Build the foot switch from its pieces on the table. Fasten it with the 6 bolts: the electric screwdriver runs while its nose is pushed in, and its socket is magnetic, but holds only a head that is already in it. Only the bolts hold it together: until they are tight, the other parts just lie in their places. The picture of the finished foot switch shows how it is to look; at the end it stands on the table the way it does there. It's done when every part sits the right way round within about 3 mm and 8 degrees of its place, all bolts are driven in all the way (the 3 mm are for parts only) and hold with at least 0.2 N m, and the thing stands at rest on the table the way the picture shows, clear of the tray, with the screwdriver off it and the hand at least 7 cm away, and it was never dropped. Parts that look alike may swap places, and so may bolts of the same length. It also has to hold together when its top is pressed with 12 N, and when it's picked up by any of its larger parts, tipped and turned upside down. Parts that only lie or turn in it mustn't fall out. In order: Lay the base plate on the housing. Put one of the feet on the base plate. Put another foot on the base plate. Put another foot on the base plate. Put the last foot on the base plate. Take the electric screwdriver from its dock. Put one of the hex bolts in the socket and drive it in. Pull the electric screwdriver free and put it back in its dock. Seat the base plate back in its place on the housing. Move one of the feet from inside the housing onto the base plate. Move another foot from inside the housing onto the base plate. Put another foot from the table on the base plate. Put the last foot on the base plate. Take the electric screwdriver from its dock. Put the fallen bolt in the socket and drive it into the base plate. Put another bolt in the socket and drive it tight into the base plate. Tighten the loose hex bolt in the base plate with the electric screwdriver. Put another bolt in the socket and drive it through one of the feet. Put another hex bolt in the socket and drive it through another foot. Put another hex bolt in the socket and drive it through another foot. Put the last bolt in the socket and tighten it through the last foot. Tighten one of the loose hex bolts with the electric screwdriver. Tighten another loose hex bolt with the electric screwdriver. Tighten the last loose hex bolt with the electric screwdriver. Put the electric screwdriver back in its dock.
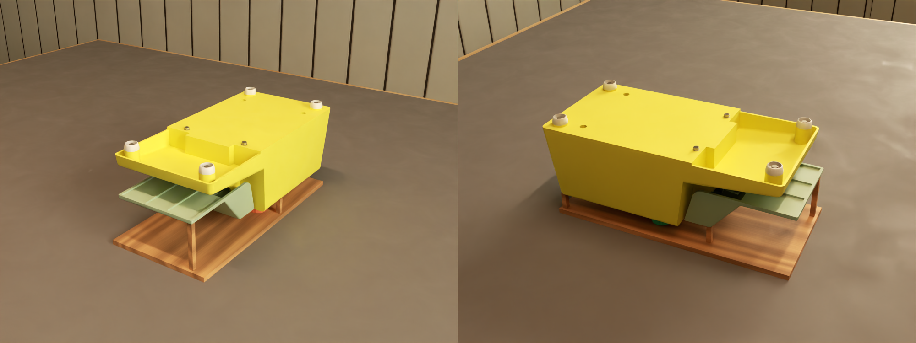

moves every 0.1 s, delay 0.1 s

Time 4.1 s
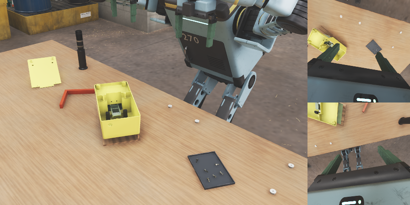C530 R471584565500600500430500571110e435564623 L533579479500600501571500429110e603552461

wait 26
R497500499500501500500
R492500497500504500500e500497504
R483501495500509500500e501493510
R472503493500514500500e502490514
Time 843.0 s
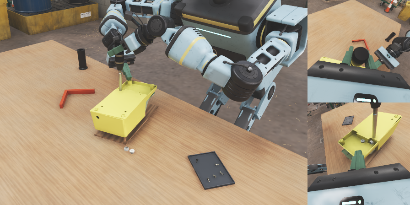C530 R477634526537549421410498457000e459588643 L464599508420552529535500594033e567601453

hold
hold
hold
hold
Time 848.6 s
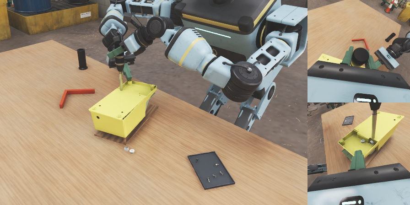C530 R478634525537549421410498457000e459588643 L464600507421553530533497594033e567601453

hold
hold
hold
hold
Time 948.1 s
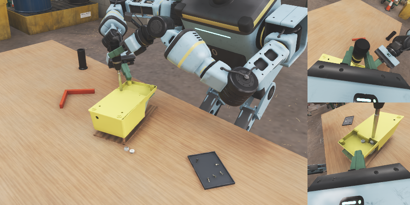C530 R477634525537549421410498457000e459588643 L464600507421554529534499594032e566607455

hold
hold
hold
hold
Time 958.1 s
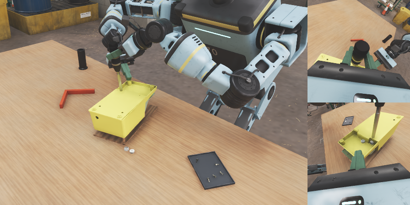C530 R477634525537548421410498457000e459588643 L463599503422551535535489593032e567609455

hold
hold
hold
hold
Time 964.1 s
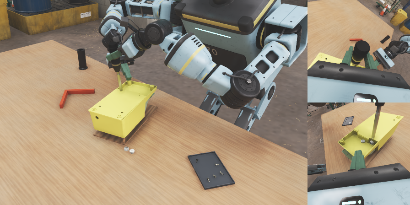C530 R477634525537548421410498457000e459588643 L463599503423551538535484592033e567609455

hold
hold
hold
hold
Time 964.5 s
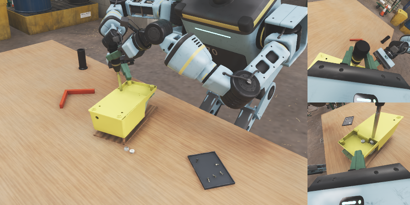C530 R477634525537548421410498457000e459588643 L463599503423551538535484592033e567610455

hold
hold
hold
hold
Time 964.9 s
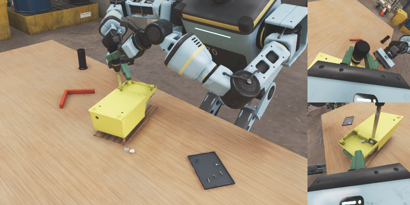C530 R477634525537548421410498457000e459588643 L463599502423551538535484592033e567609455

hold
hold
L496503493
hold
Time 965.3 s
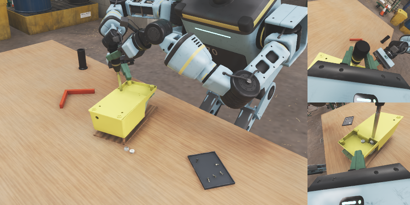C530 R477634525537548421410498457000e459588643 L463599503423551538535484592033e567609455

hold
hold
hold
L496503492503499499500
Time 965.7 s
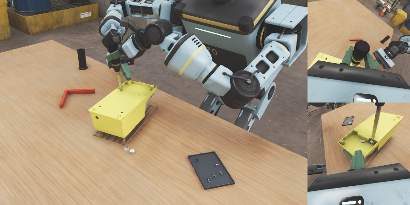C530 R477634525537548421410498457000e459588643 L463599502423551538535484592033e567610455

L496503491504499499500
R500517501 L496503490504498499500
L495504489504498500500
L495504489504498499500
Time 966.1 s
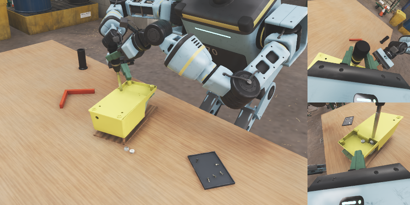C530 R477634525537548420410498457000e459588643 L463599502423550539535482592033e568610455

hold
hold
L496504489503498499500
hold
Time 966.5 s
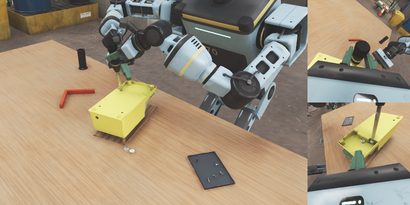C530 R477634525537548420410498457000e459588643 L463599502423550540535480591033e568610455

hold
hold
hold
hold
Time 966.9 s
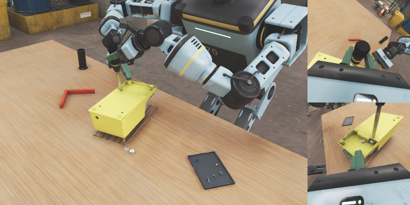C530 R477634525537548420410498457000e459588643 L463599502423550541535480591034e568610455

hold
hold
hold
hold
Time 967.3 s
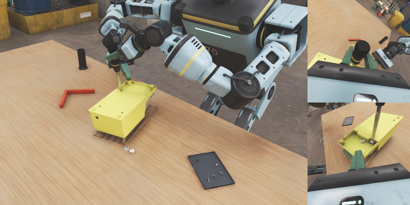C530 R477634525537548420410498457000e459588643 L463599502423550541535480591034e568610455

hold
hold
hold
hold
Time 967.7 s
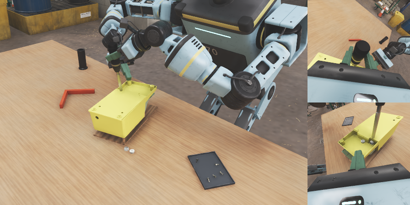C530 R477634525537548420410498457000e459588643 L463599502423549541536480591033e568610455

hold
hold
hold
hold
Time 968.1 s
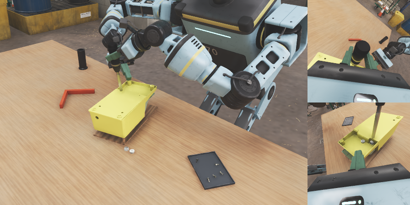C530 R477634525537548420410498457000e459588643 L463599502423550541535480591033e568610455

hold
hold
hold
hold
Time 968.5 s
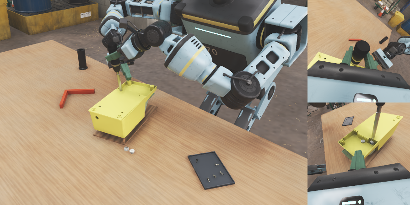C530 R477634525537548420410498457000e459588643 L463599502423550540535480591033e568610455

hold
hold
hold
hold
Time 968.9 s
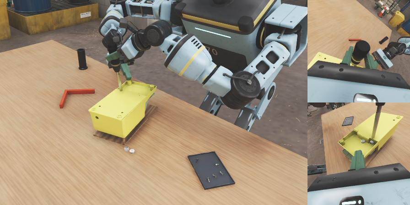C530 R477634525537548420410498457000e459588643 L463599502423550540535480592033e568610455

hold
hold
hold
hold
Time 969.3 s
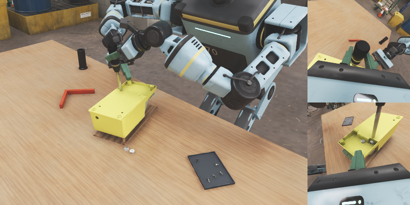C530 R477634525537548420410498457000e459588643 L463599502423549540535480591033e568611455

hold
hold
hold
hold
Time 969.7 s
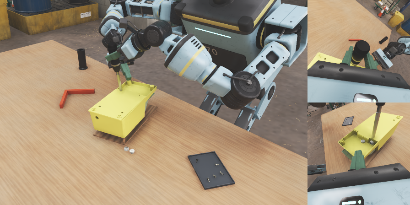C530 R477634525537548420410498457000e459588643 L463599502423549540535480591033e568610455

hold
hold
R501518501 L495505490502498499500
L495505488503498498500
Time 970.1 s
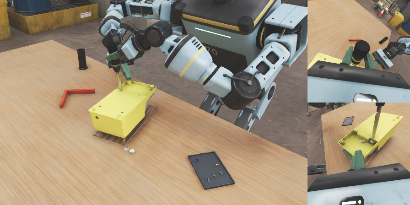C530 R477634525537548420410498457000e459588643 L463599502423549540535480591033e568611455

R501519501 L495505488504499499500
L495505487
R500520500 L496505489504498499500
L497505489
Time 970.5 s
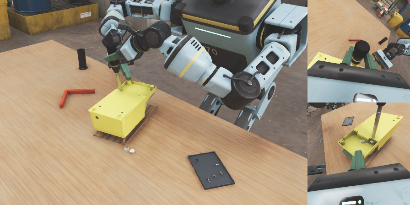C530 R477634525537548420410498457000e459588643 L462599500423549542535477591033e568611455

L497505490503499499500
hold
hold
hold
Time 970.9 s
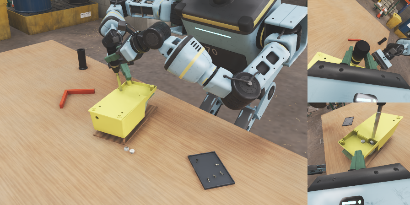C530 R477634525537548420410498457000e459588643 L462599500423548542535476591033e568611455

hold
hold
hold
hold
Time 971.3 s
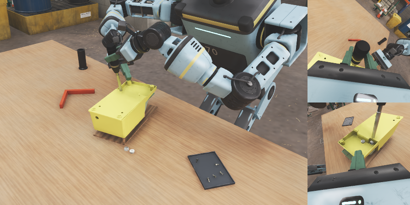C530 R477634525537548420410498457000e459588643 L462600500424548543535475590033e568611455

hold
hold
hold
hold
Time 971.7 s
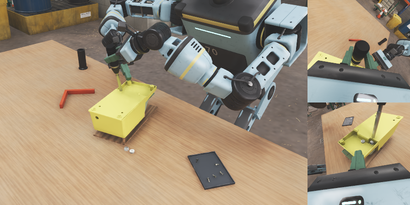C530 R477634525537548420410498457000e459588643 L462600499423548542534475591033e568611455

hold
hold
hold
hold
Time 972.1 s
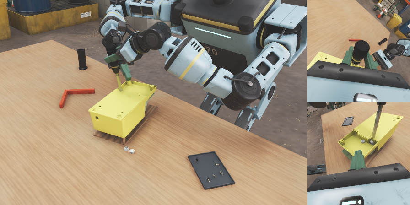C530 R477634525537548420410498457000e459588643 L462600499423548542534476591033e568611455

hold
hold
hold
hold
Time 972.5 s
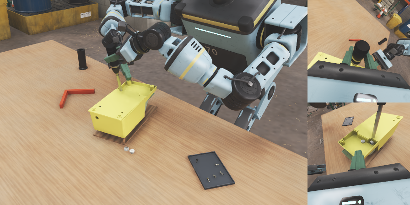C530 R477634525537548420410498457000e459588643 L462600499423548542535475591033e568611455

hold
hold
hold
hold
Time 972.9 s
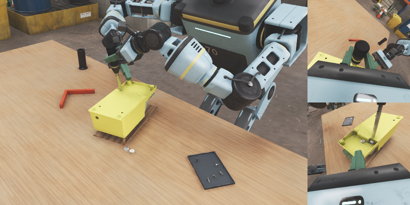C530 R477634525537548420410498457000e459588643 L462600499423548543535475590033e568611455

hold
hold
hold
hold
